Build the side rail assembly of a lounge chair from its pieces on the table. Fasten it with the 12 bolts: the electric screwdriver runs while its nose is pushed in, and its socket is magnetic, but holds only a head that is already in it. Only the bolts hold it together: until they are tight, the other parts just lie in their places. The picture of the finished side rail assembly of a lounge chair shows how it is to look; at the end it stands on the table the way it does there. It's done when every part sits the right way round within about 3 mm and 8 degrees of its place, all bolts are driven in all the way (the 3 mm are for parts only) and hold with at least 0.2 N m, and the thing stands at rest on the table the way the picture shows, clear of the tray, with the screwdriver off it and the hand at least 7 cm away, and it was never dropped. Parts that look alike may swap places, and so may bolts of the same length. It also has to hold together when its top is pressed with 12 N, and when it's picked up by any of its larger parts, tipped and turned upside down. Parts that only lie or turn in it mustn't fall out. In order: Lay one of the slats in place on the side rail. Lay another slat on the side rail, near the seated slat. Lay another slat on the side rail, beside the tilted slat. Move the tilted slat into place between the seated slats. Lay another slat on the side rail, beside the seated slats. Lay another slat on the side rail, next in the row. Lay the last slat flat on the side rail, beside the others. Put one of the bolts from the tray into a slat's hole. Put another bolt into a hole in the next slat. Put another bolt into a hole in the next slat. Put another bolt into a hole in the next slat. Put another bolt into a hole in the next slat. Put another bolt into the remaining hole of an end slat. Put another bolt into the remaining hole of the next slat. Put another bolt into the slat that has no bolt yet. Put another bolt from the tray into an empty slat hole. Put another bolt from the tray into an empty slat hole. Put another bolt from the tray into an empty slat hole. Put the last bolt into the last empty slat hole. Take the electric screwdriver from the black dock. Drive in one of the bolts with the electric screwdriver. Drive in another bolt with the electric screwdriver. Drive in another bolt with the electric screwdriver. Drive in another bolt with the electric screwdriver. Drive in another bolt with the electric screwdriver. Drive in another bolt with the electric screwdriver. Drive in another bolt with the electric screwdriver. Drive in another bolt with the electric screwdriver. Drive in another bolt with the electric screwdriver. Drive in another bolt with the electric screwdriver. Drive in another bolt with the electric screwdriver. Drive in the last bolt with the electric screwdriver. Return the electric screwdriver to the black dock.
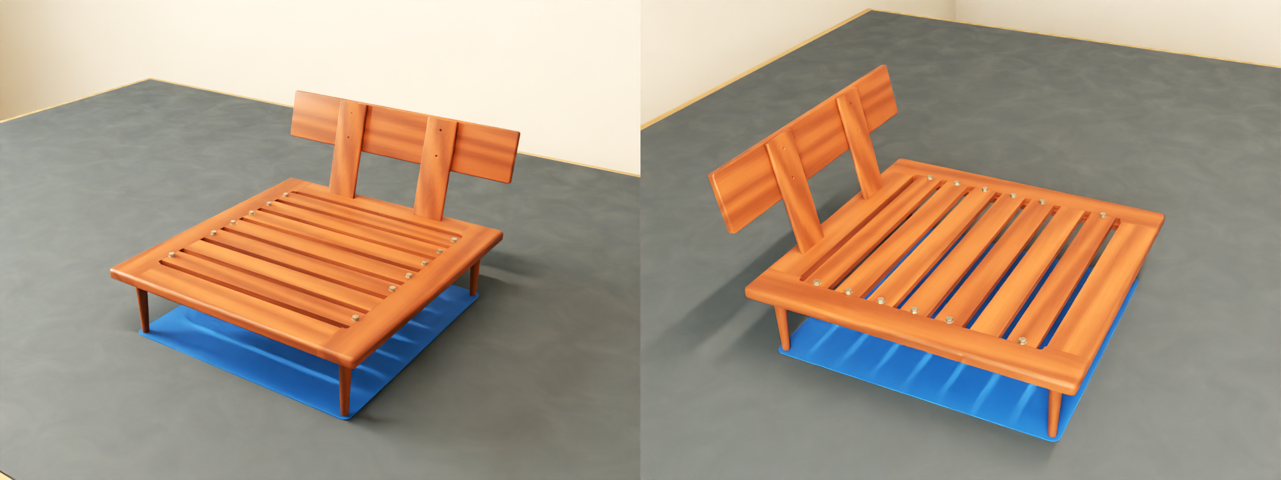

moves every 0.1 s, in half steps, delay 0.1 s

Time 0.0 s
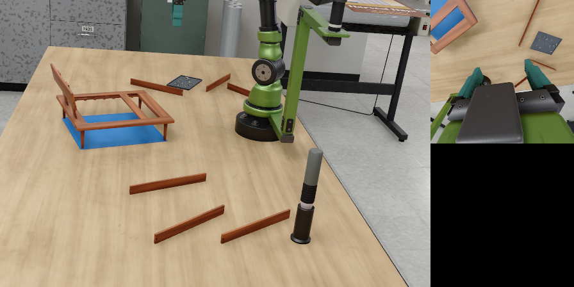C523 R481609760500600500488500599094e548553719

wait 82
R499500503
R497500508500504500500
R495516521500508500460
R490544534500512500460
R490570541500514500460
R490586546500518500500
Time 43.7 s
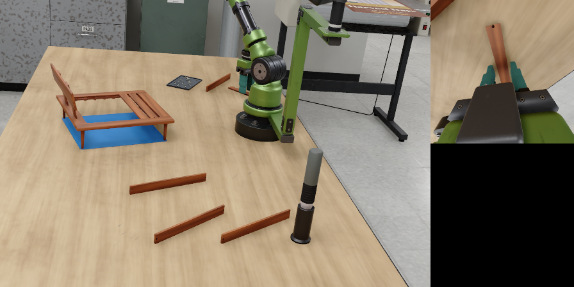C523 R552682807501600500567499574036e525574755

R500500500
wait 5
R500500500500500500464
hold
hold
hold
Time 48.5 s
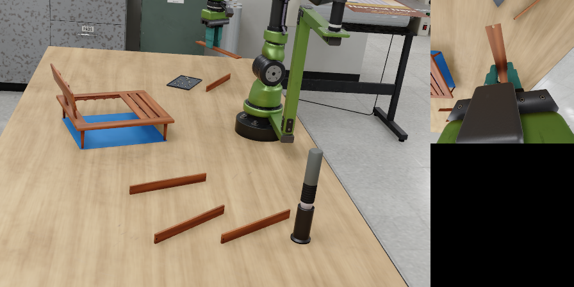C523 R511631772501600500576499565023e564552720

R432492420497510499500
R433496422498508501500
R434498419498506501500
R433498417500508500500
R430500416500508500500
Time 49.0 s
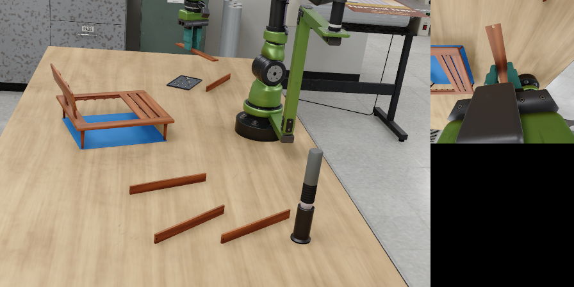C523 R493630750501600499581499559023e559551718

R430502415498508501500
R430502412498508501500
R434504410498508501500
R437504411498508501500
R439506415498508501500
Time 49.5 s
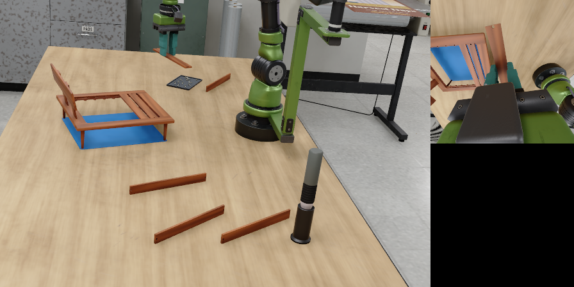C523 R474630726501600499585500552023e546552710

R441510415498508501500e450514454
R442514413500508500500
R445516409500508500500
R447522410498508501500
R453534412498506501500
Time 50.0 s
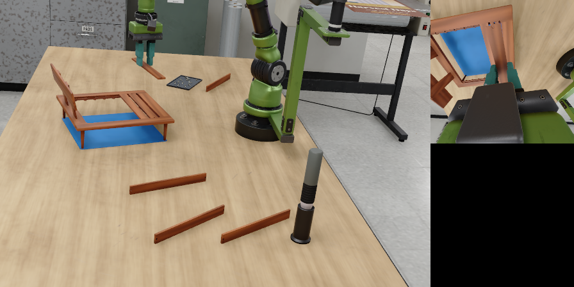C523 R459635702502600498589499545023e533558697

R459550420498506501500
R472568436
R483582453
R491582473
R496570488
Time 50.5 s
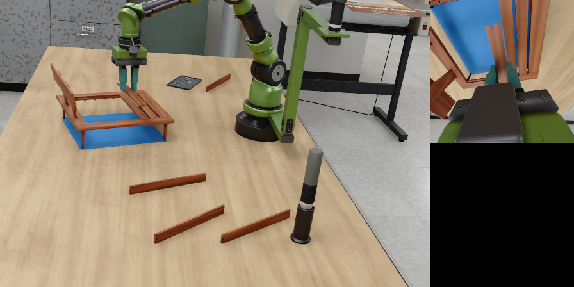C523 R452653686502600497590500543023e522566687

R499548498
R500528500
R500512500
hold
hold
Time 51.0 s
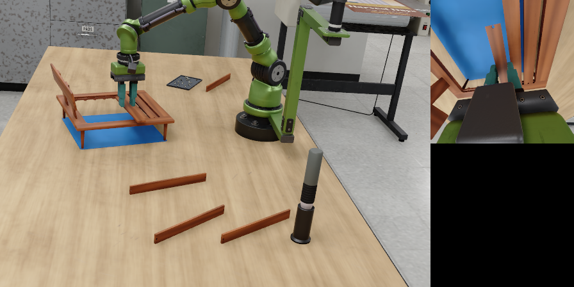C523 R452660686501600497590500543023e520568686

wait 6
R500504500
R501510502
R501512502
R498512501
R498508501
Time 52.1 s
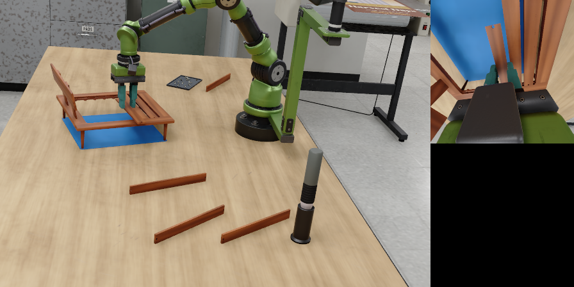C523 R452662686501600497590500543023e519568686

R501504502
R500502504
R498502505
R497502504
R498502501503500501500
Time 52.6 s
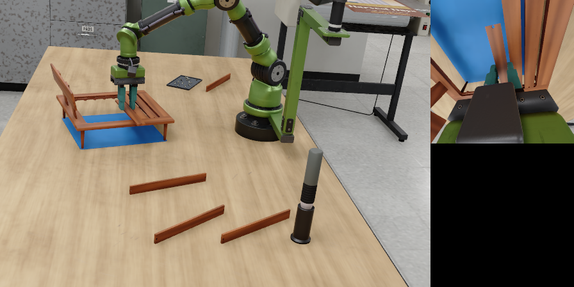C523 R451663687501600497590500543023e519569686

R498502501
R498502501503500501500
hold
hold
hold
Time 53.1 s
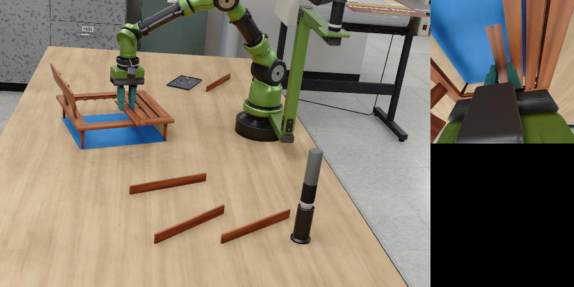C523 R451664687501600499590500543023e519569685

hold
hold
hold
hold
R500500500500500500515
R500500500500500500506
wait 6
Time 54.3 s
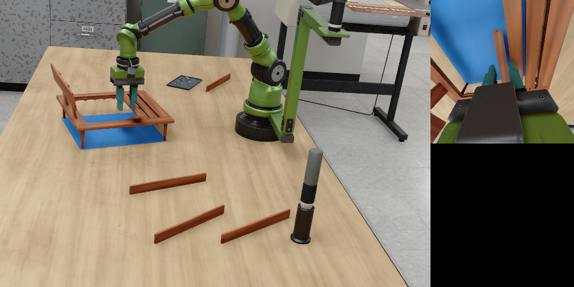C523 R451664687501600499590500543029e519569685

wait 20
R502494499
R502480499500498500500
R506466490500490500500
R514458475500480500500
R523462457500472500507
R531474442500468500500
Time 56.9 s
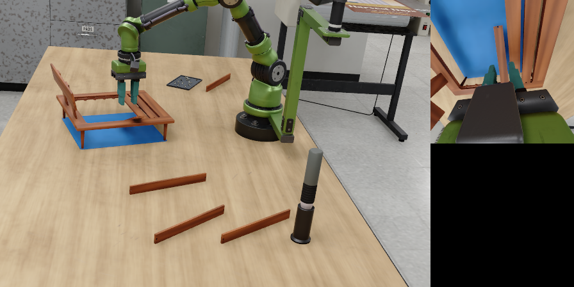C523 R453656683501600499585500552029e524565686

R537486432500464500500
R541494430500464500500
R539500431500464500500
R537502432500464500500
R535502433500464500500
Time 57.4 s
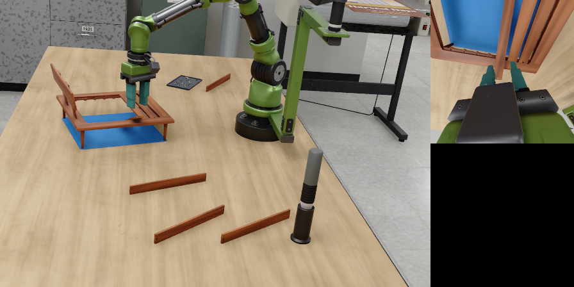C523 R463654665501600499563500577036e531563684

R535502437500464500500
R537504436500464500500
R539504435500464500500
R538506434500464500500e515504477
R537510436500464500500
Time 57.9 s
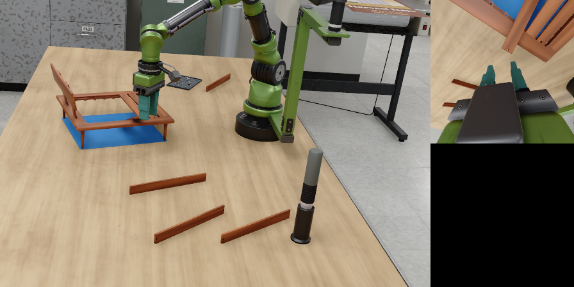C523 R473655647500600500533500594036e535563680

R536510439500466500500
R534508438500466500500
R534508435500464500500
R533512434498464501500e495512485
R533518434498464501500
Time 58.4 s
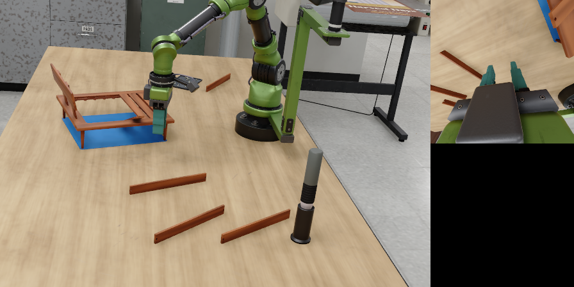C523 R483657630500600500500500600036e535566674

R535522437498464501500
R536528439500464500500e488520477
R535530437500464500500
R533536441500466500500
R532548448498466501500
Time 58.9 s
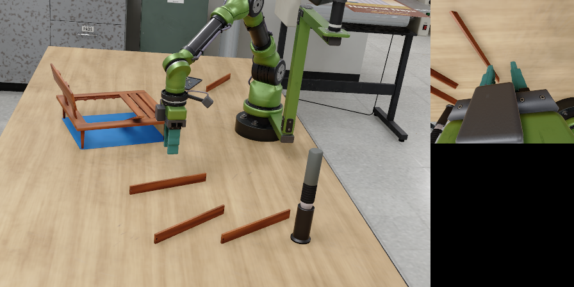C523 R492664612500600500466500594036e533572667

R524554463498472501500
R511556483500482500500
R500548500
R495532512498498501500
R492516515
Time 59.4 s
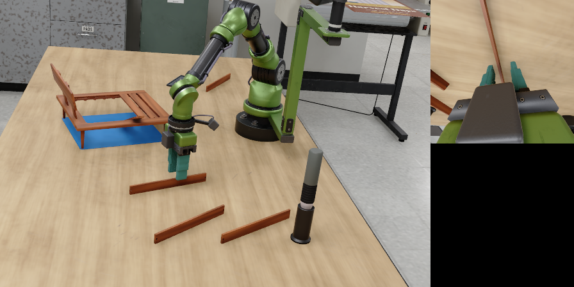C523 R496678606500600500450500587036e531578662

R490504516
R493500513
hold
R499500503
R498498501
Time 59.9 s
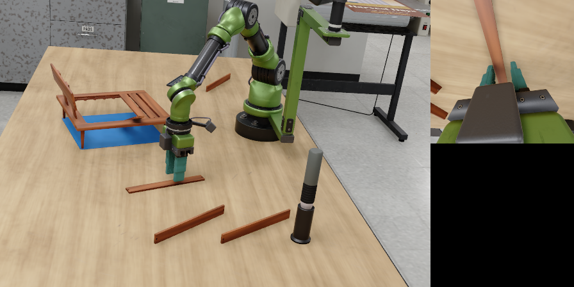C523 R495679609499600500450500587036e530577663

hold
hold
hold
hold
R504504494
R507508487
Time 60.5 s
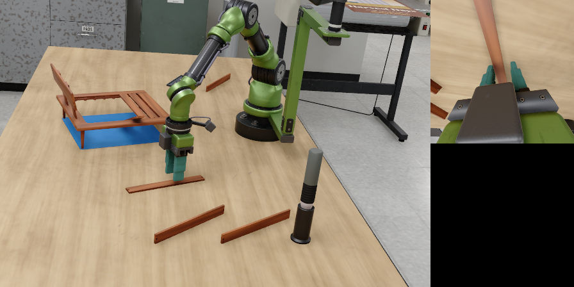C523 R495679609499600500450500587036e530577663

R506512490
R504514495
R502512499
hold
R500500500
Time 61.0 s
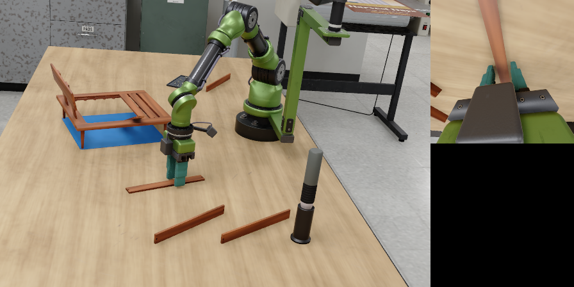C523 R496682608499600500450500587036e530579661

hold
hold
hold
hold
hold
R500500500500500500464
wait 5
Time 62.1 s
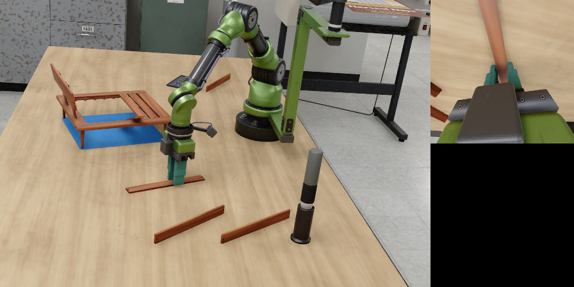C523 R496682608499600500450500587024e530579661

hold
hold
R500500500
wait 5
R500500500500500500518
hold
hold
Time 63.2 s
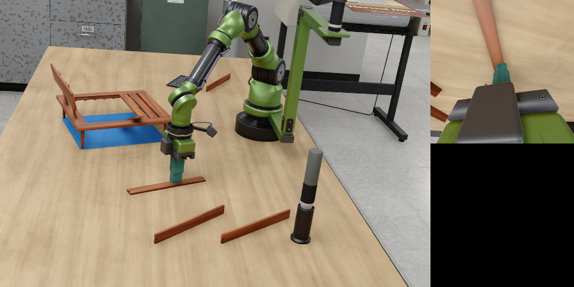C523 R496682608499600500450500587000e530579661

hold
hold
hold
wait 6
R500498500
R500488500
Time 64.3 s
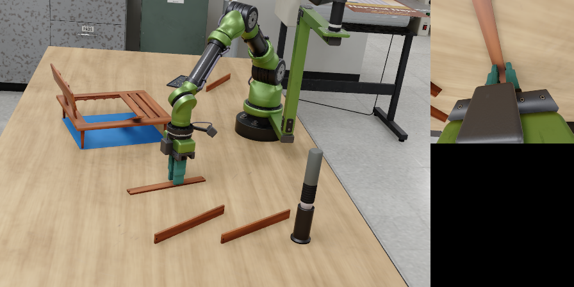C523 R496682608499600500450500587018e530579661

R500476500
R500458500
R501444497
R501442497
R501448497
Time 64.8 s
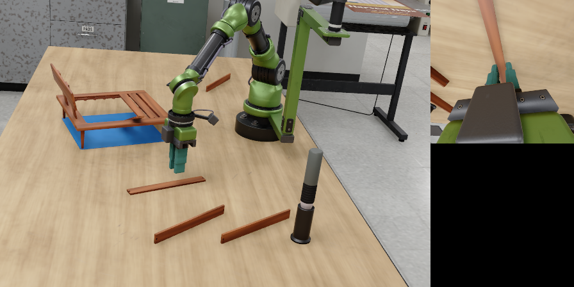C523 R496670607499600499450500587018e533574665

R500462500
R500476500
hold
R500496500
hold
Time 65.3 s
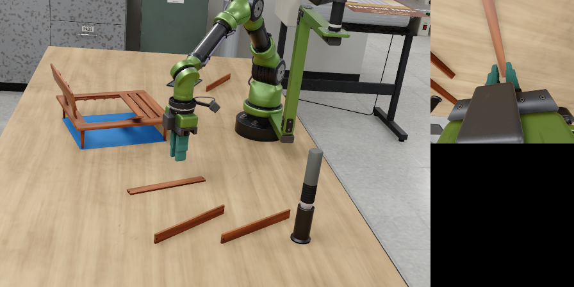C523 R496664607499600500450500587018e534572666

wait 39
R500502500500500500518
R499508498
R501522497
R504540494500498500500
R505550493
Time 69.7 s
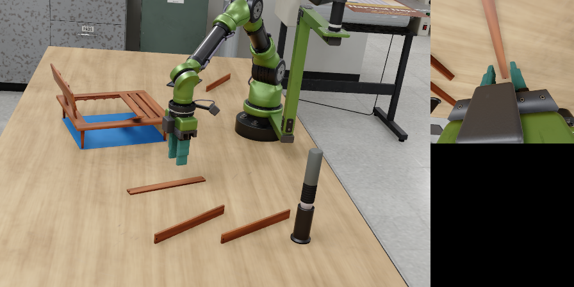C523 R496669607499600500450500586036e533574665

R503550496
R498542501
R498530501
R500518500
hold
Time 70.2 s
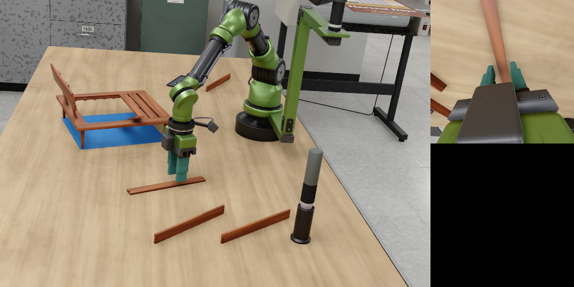C523 R496679606499600500449500586036e531578661

hold
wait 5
R500506500
R501514502
R501518502
R499514498
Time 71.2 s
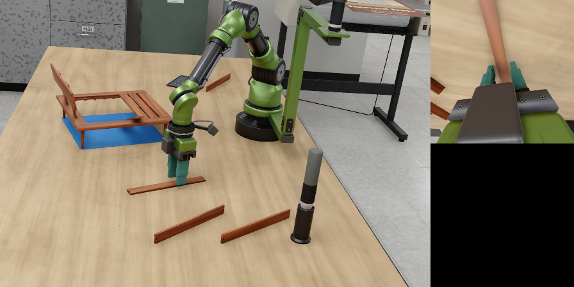C523 R496681606499600500449500586036e530579661

hold
hold
R500500500
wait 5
R500500500502500499464
hold
hold
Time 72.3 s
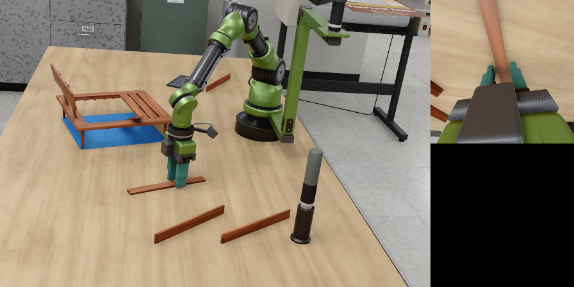C523 R496682606500600500449500586035e530580660

hold
hold
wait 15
R500492500500502500500
R500478500500504500500
R497460508500510500500
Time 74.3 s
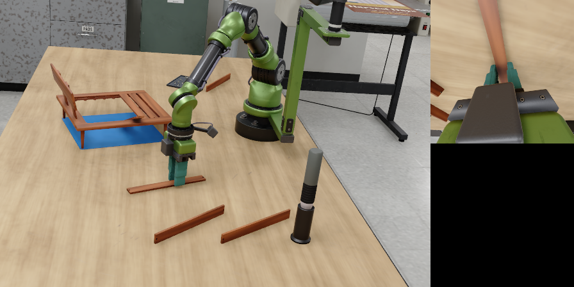C523 R496680606500600500451500587023e531579661

R488444520500522500500
R477440534499530498500
R468446548499534498500
R463454555502536499500
R460460558502538499500
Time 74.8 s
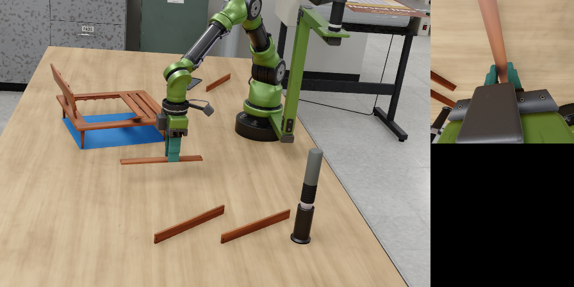C523 R490666616500600500476500597023e532570669

R458466559502538499500
R459470561502536499500
R459474561499536498500
R458478562499538498500
R456480563502538499500
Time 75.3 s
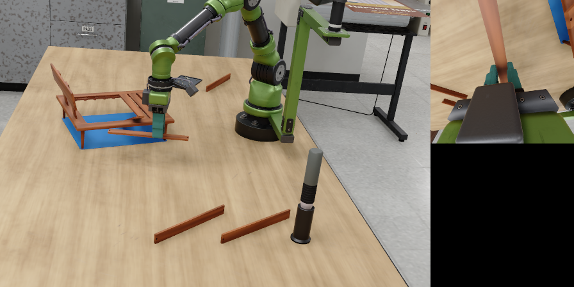C523 R478658633502600499511500599023e531566677

R457480565502536499500
R457484565500536500500
R456486563500536500500
R455486561500536500500
R454488559500538500500
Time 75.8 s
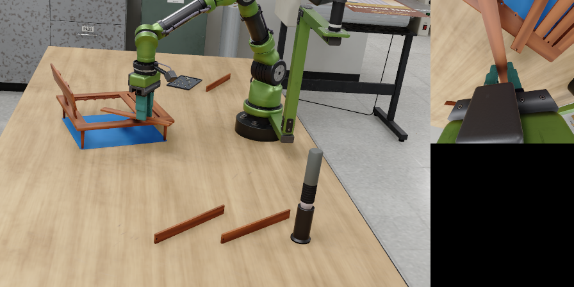C523 R466653650502600499545500589023e529564683

R455490561500538500500
R455490566500536500500
R456492567500536500500
R457498569499536498500
R455504570500536500500
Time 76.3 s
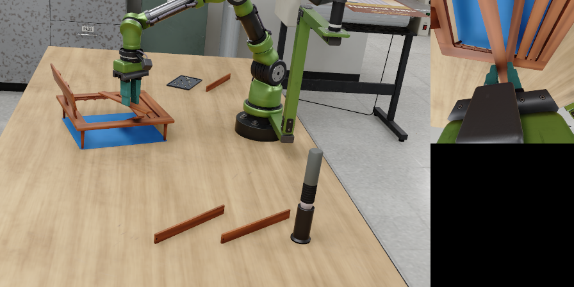C523 R454651668502600498573500568023e523565687

R454514568500536500500
R458524562500534500500
R466534549500530500500
R478538531500522500500
R491532513
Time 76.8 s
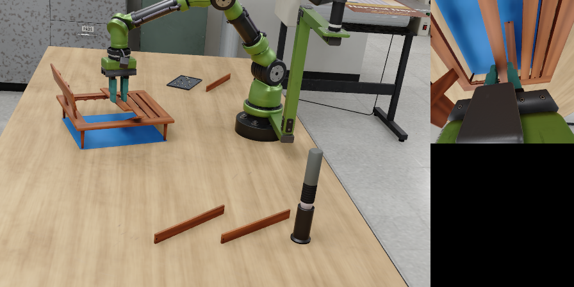C523 R444658683502600497589499545023e515570688

R499520503501504502500
R500510500
R501502497500500500500
hold
R500500500
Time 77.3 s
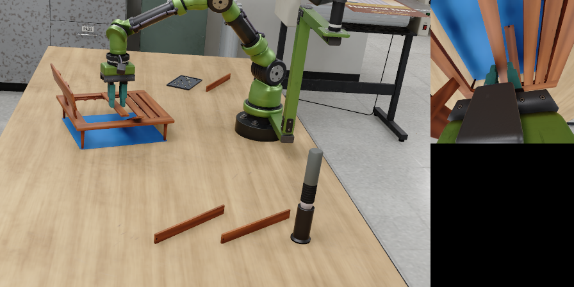C523 R444661683501600497590500543023e514571688

hold
R500500500
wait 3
R500502500
R500508500
R500512500
R500512500
R500508500
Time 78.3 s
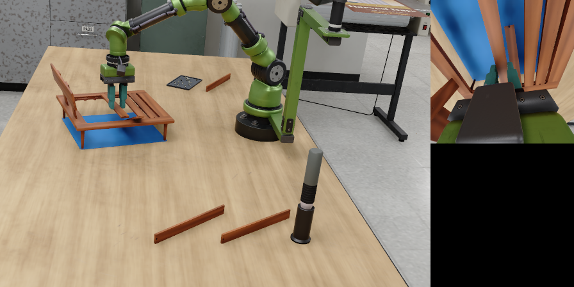C523 R444663683502600497590500543023e513572688

hold
R499502503
R496502506
hold
R497502504503500501500
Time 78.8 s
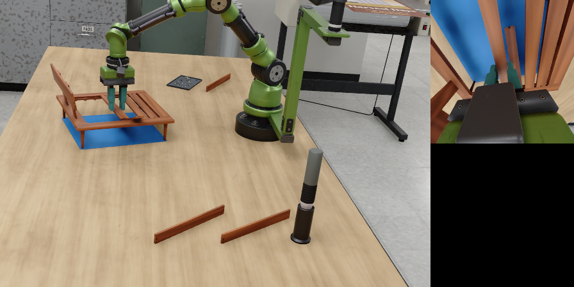C523 R444664684502600497590500543023e513572688

hold
R498502501
hold
R500500500501498502500
R500500500
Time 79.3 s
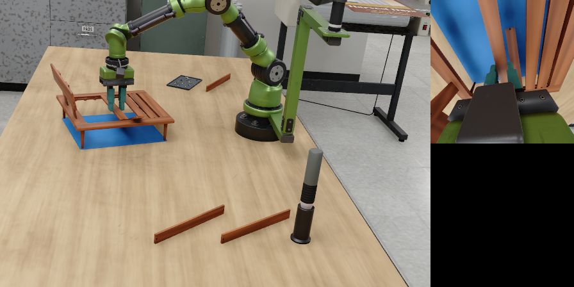C523 R444664684501600499590500543023e513572687

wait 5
R500500500500500500515
R500500500500500500506
hold
hold
hold
hold
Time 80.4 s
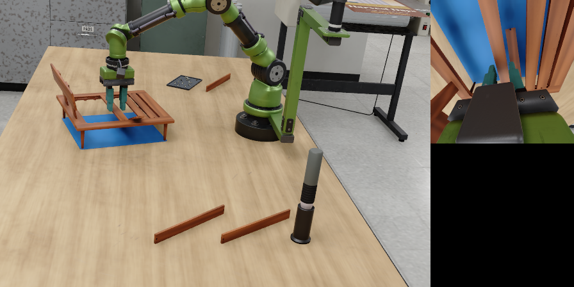C523 R444664684501600499590500544029e513572687

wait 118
R499490498
R501476497497500499507
R509472491491500496500
R520476481485500492500
R531486468478500489500e509490509
R542494459473502487500
